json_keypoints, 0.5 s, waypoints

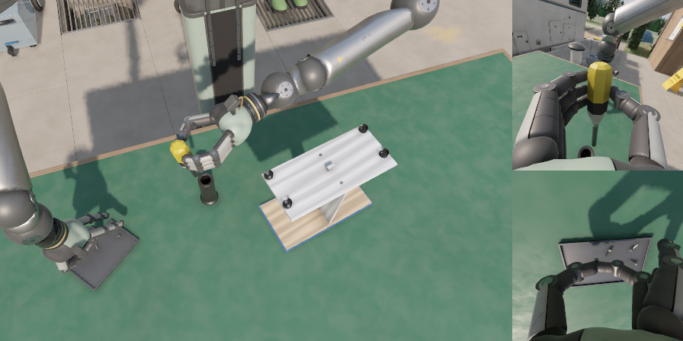R 501 -511 790, -6 7 -100, -63 77 9, 0, tips 0 -8 128, 23 88 140, 0 5 130, -23 92 138. L 461 -228 1026, 29 -95 -13, -94 -30 13, 27, tips 0 24 145, 23 -21 146, 0 -20 146, -23 -20 147. Base. Camera 863 -233 1634, -46 18 -87, 33 94 2
{"right": {"points": [507.9, -519.4, 909.3, 507.2, -518.8, 788.9, 494.7, -503.3, 790.7], "thumb": [0.0, -8.0, 128.4], "index": [23.0, 88.4, 139.6], "middle": [0.0, 4.5, 130.4], "ring": [-23.0, 92.2, 137.8]}, "left": {"points": [426.1, -113.9, 1041.6, 438.5, -234.9, 1029.0, 482.7, -220.6, 1022.8], "thumb": [0.0, 24.1, 144.5], "index": [23.0, -20.6, 146.2], "middle": [0.0, -20.4, 146.3], "ring": [-23.0, -20.1, 146.8]}, "base": [0.0, 0.0, 0.000]}

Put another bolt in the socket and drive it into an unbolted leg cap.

{"right": {"points": [504.7, -513.0, 910.7, 502.2, -507.2, 790.5, 491.1, -490.8, 793.2], "thumb": [0.0, -5.6, 126.5], "index": [23.0, 88.2, 139.8], "middle": [0.0, 1.3, 128.8], "ring": [-23.0, 94.0, 136.3]}, "left": {"points": [426.4, -113.3, 1042.4, 445.9, -232.0, 1028.9, 476.2, -222.3, 1024.8], "thumb": [0.0, -0.7, 134.3], "index": [23.0, -7.3, 142.1], "middle": [0.0, -7.4, 142.3], "ring": [-23.0, -6.6, 142.5]}, "base": [0.1, -0.1, 0.001]}
